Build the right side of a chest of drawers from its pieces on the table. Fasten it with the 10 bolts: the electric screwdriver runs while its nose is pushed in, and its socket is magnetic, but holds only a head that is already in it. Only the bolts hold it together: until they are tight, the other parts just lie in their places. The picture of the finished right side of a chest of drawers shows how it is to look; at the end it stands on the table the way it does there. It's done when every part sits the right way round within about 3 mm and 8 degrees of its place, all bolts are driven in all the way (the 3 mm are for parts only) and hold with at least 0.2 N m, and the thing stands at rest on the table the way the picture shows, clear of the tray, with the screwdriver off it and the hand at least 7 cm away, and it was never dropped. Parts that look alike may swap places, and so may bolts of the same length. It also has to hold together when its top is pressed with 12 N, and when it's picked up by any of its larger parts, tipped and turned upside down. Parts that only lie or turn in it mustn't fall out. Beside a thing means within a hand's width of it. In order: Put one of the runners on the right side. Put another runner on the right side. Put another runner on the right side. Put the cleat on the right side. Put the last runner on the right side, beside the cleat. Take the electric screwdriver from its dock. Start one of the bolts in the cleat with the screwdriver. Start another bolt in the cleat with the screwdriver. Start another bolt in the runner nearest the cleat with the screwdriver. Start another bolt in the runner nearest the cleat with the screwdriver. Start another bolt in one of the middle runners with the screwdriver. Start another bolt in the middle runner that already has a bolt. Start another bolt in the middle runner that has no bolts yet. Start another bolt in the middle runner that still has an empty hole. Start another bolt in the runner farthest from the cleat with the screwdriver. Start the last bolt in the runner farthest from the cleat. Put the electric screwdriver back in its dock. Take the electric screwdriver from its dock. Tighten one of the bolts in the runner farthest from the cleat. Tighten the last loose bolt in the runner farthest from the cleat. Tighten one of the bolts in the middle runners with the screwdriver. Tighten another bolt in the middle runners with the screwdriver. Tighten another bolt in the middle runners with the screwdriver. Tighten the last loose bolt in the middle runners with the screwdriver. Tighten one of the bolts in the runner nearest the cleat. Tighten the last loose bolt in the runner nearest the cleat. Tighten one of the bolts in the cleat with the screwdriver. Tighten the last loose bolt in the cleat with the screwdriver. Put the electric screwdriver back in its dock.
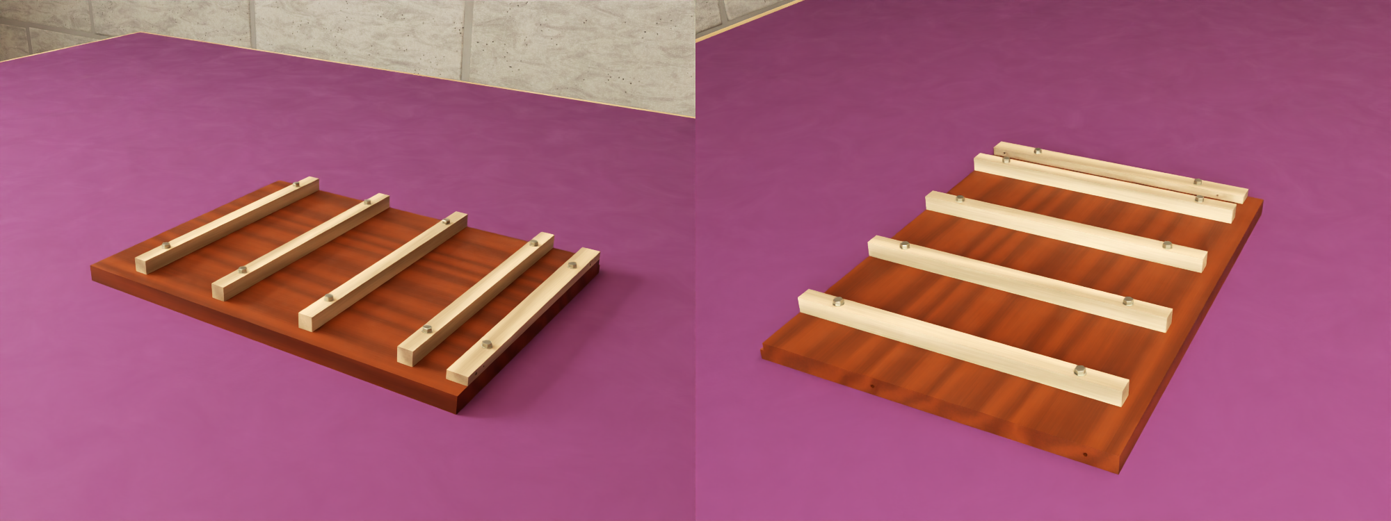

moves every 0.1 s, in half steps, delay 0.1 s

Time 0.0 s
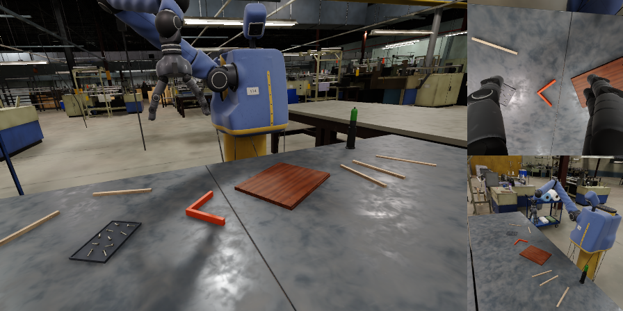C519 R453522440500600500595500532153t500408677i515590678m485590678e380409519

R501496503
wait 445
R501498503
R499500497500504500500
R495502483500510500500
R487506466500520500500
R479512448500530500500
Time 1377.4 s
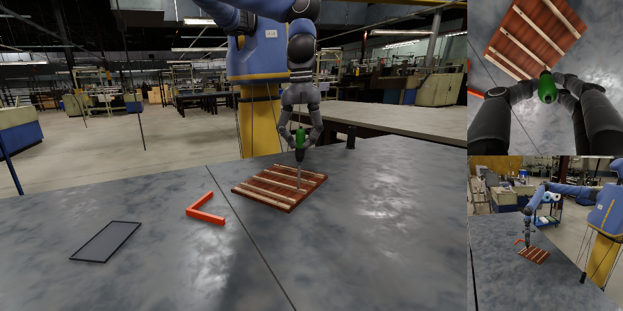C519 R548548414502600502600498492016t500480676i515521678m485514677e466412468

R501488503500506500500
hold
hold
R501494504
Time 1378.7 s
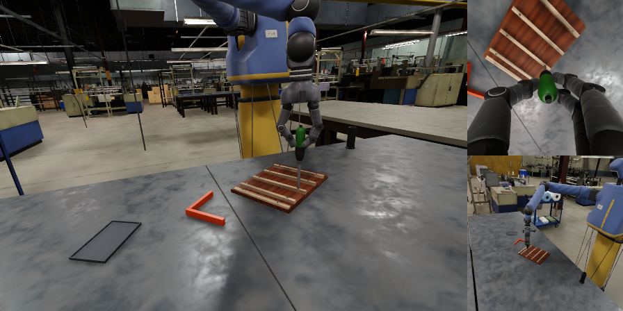C519 R548547414503600502599498489016t500480676i515521678m485515677e465411468

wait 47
R501490503
R501486503
R501484503
R501484504
R498480506
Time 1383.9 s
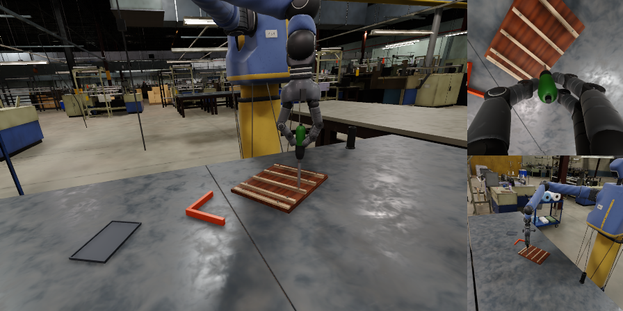C519 R548545414503600501599497489016t500480676i515521678m485515677e464410468

R491474512
R478468526
R459466543e450482520
R441472557
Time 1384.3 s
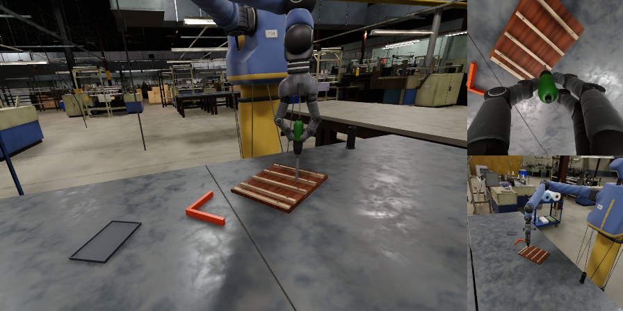C519 R546541416503600501599498489016t500480676i515521678m485515677e461408470

R427480567
R424488568e416498538
R431498568
R440510559
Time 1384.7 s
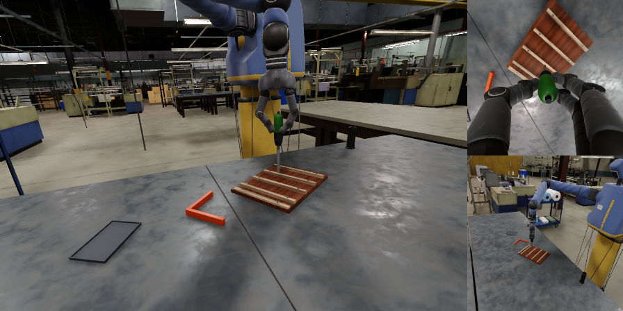C519 R530537431503600501599497489016t500480676i515521678m485515677e439405479

R449520552
R460520539e464512523
R473520528
R486516516
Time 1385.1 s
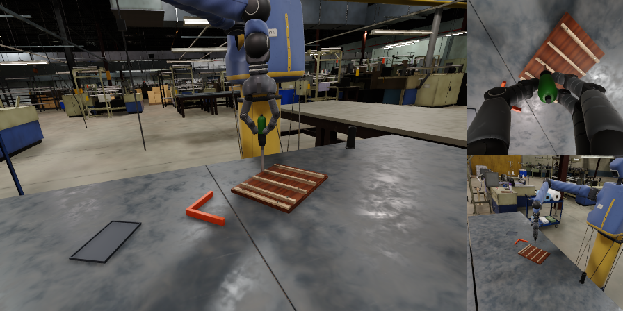C519 R521541439503600501599497489016t500480676i515521678m485515677e432408484

R495510507
hold
R501500503
hold
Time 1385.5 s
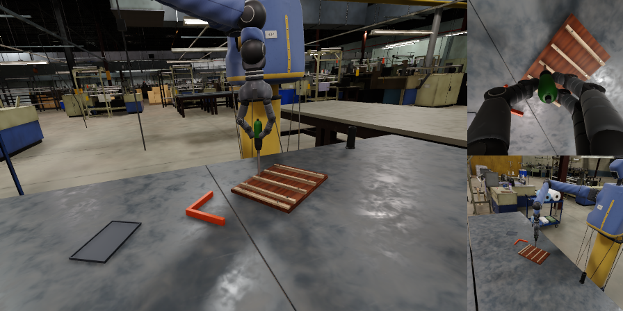C519 R518544441503600502599497489016t500480676i515521678m485515677e430409485

hold
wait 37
R503500503
R503504503
R503504503
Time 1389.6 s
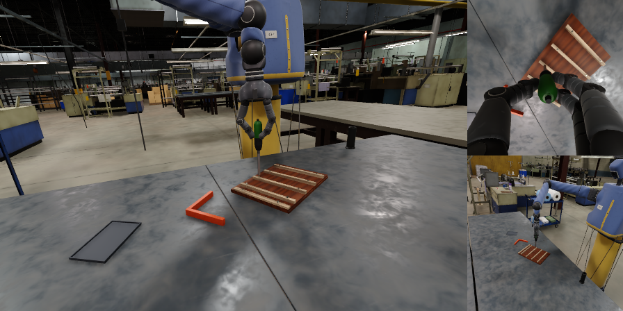C519 R519545441503600502599498489016t500480676i515521678m485515677e431410484

R501502503
R501500503
R501500503
R501502504
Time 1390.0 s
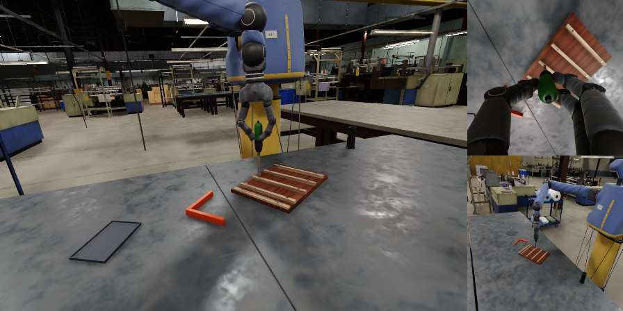C519 R519546441503600502599498489016t500480676i515521678m485515677e431410484

R501506504
hold
R501506503t500523490
hold
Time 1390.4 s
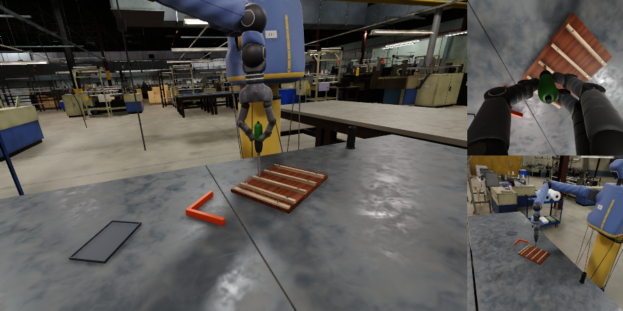C519 R519547441503600501599497489016t500480676i515521678m485515677e431411484

R501506504
hold
hold
hold
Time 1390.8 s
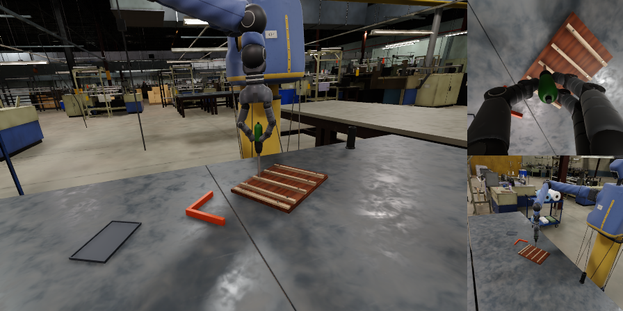C519 R519547441503600501599498489016t500480676i515521678m485515677e431411484

R501504504
hold
hold
hold
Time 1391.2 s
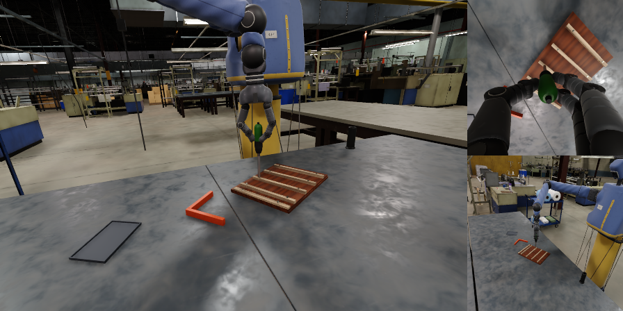C519 R519547441503600501599498489016t500480676i515521678m485515677e431411484

R499504504
R501504504
hold
hold
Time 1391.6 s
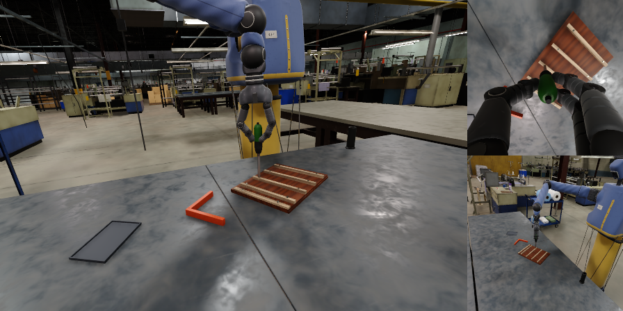C519 R518548441503600501599497489016t500480676i515521678m485515677e431411484

R501504503
hold
R501504504
hold
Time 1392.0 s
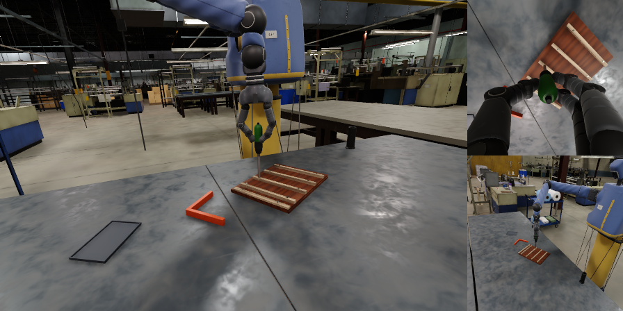C519 R519548441503600501599497489016t500480676i515521678m485515677e431411484

R501506504
hold
hold
hold
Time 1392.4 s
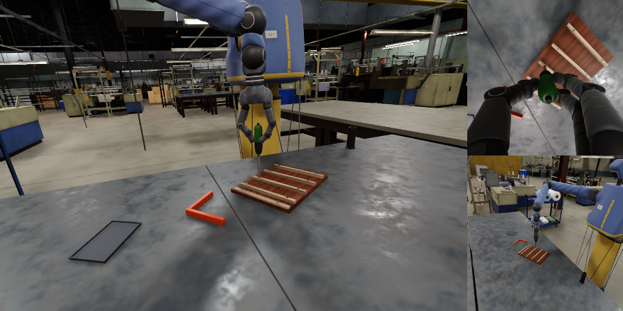C519 R519548441503600501599497489016t500480676i515521678m485515677e431411484

hold
hold
R499504502
hold
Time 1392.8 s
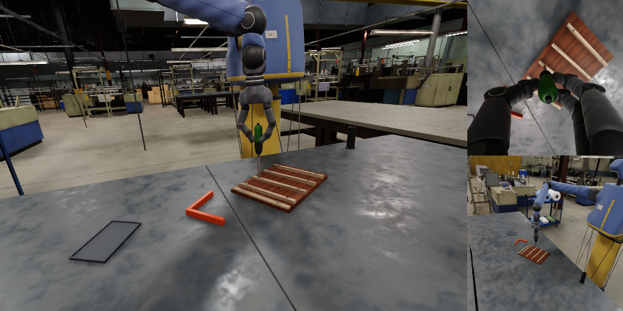C519 R519548441503600501599497489016t500480676i515521678m485515677e431411484

hold
R501504504
hold
hold
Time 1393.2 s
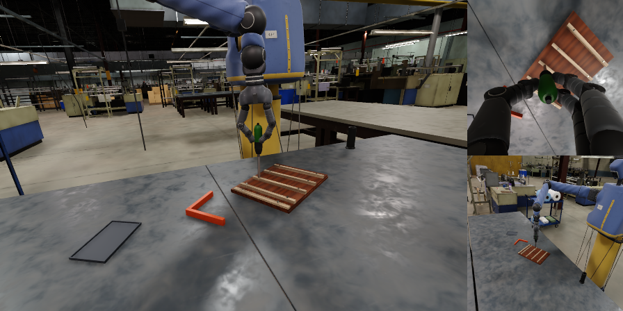C519 R518548441503600502599497489016t500480676i515521678m485514677e431411484

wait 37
R501502504500496500500
R501498503500488500500
R501496503500484500500
R501496503
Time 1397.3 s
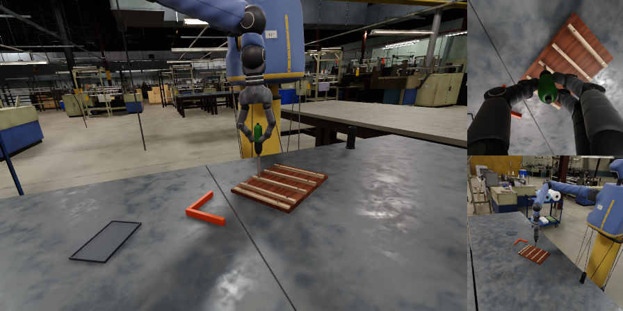C519 R518548441503600502600497494016t500480676i515521678m485514677e431411484

R501494504e503496499
R501490504500504500500
R503486503498506499500
hold
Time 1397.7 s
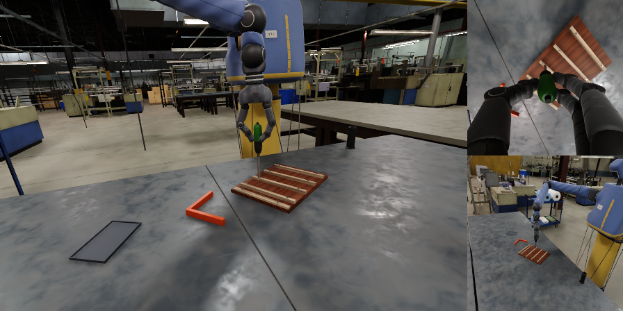C519 R518547441503600502600497496016t500479676i515521678m485514677e431410484

hold
hold
R501496503
hold
hold
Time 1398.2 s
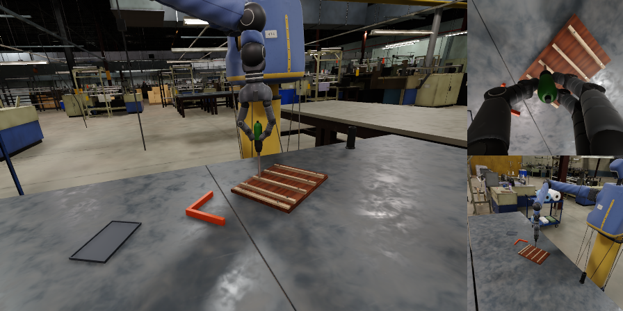C519 R518546441503600501600497494016t500479676i515521678m485514677e430410484

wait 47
Rt500524489
hold
hold
hold
hold
hold
hold
hold
hold
R501494503
R501490503
R501486503
R503484503
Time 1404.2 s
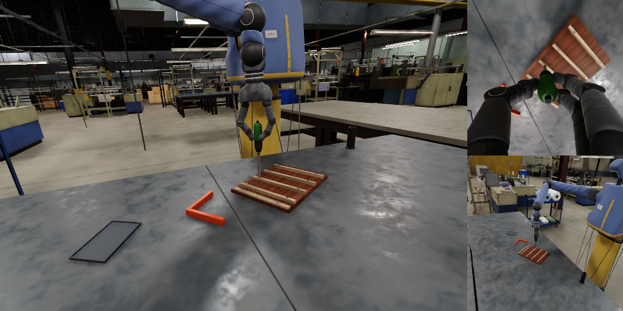C519 R518546441503600501600497494016t500480676i515521678m485514677e430409485

R499482502
R496478499
R486474486
R470470470
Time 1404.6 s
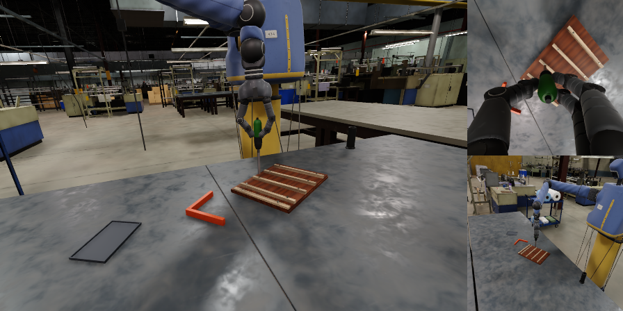C519 R518542441503600501600497494016t500480676i515521678m485514677e429408486

R458478457e491490507
R452490451
R457506455499500502500
R467520467
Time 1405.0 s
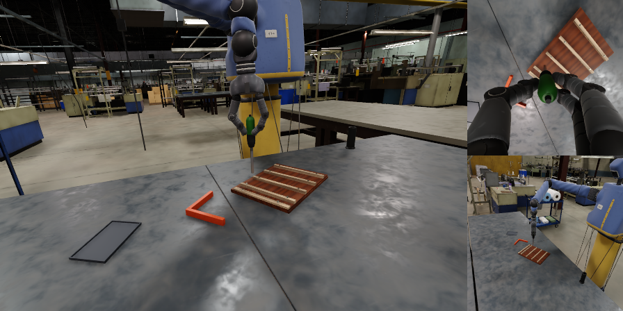C519 R509540431503600501600497494016t500480676i515521678m485514677e427407487

R483522483
R493516495
R501508503
hold
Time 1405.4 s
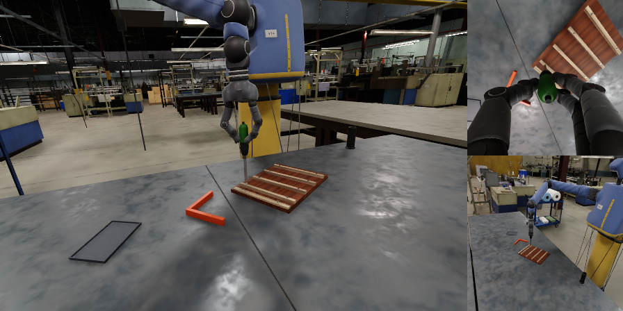C519 R505544427503600502600497494016t500480676i515521678m485514677e427409487

hold
hold
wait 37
R501496504
R502500505
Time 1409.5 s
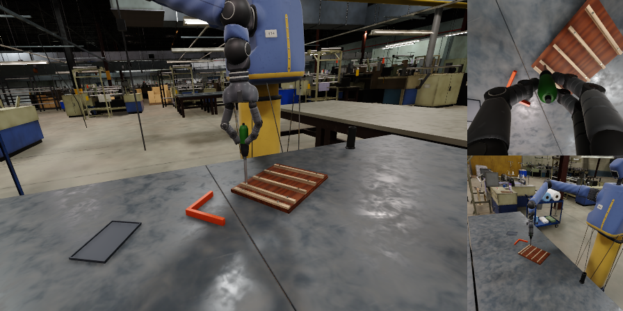C519 R505545427502600501600498494016t500480676i515521678m485514677e427409487

R505500504
R505500504
R503500503
R503502503
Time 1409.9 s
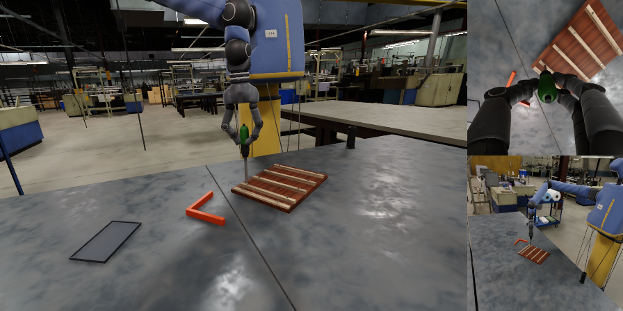C519 R506546428502600501600498494016t500480676i515521678m485514677e427410486

R501502503
R501504503
R501506503
R501508503
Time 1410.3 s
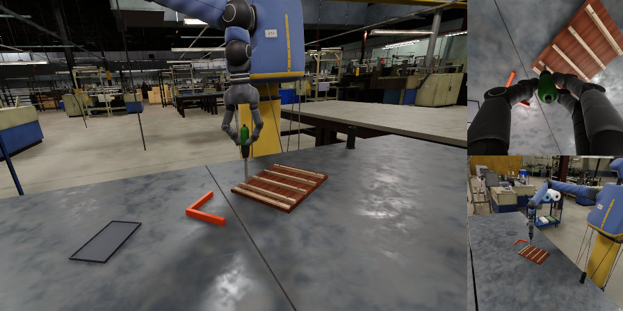C519 R506546428502600501600498494016t500480676i515521678m485514677e428410486

hold
hold
hold
hold
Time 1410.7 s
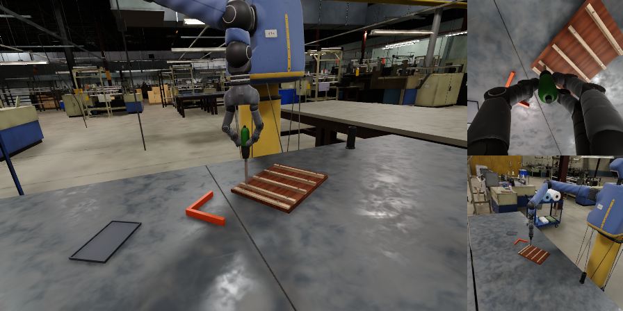C519 R506547427502600501600498494016t500480676i515521678m485514677e428410486

R501504504
hold
hold
hold
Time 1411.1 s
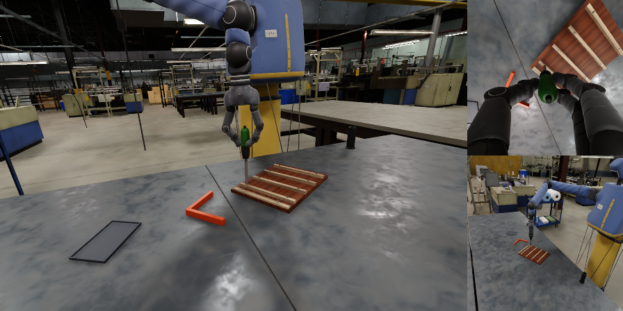C519 R506547428503600501600498494016t500480676i515521678m485514677e428411486

hold
R499504504
hold
hold
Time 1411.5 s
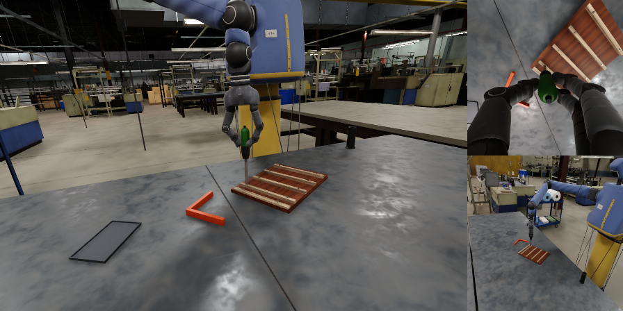C519 R506547428503600501600498494016t500480676i515521678m485514677e428411486

R501504504
R501506504
hold
hold
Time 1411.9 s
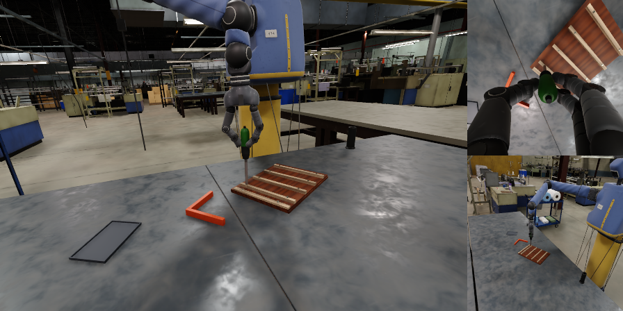C519 R506548428503600501600498494016t500480676i515521678m485514677e428411486

hold
hold
hold
hold
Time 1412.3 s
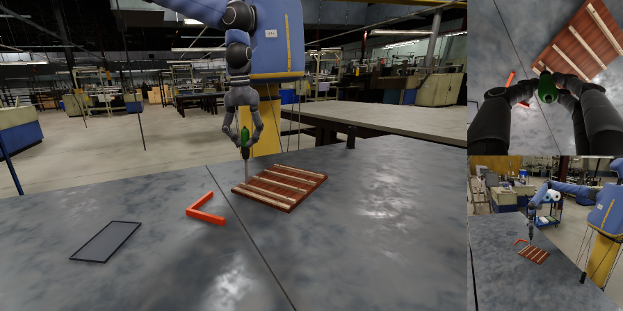C519 R506548428503600501600498494016t500480676i515521678m485514677e428411486

R501504504
hold
hold
hold
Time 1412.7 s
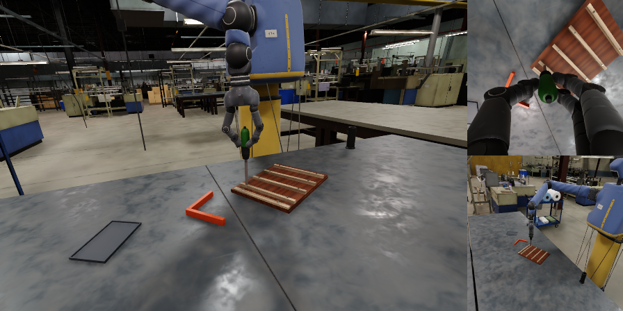C519 R506548428503600501600498494016t500480676i515521678m485514677e428411486

R499504502
hold
hold
R501504504
